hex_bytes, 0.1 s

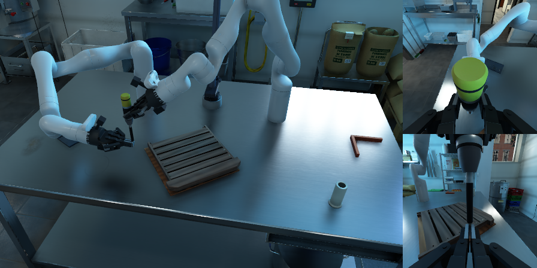R -285 789 965, 98 11 -19, -19 0 -98, 2. L -251 644 960, -81 58 8, 11 1 99, 31. Camera 914, 0 61 79, 100 0 0

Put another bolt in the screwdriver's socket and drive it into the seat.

800800800800800800FFF7FD806807800800800FED
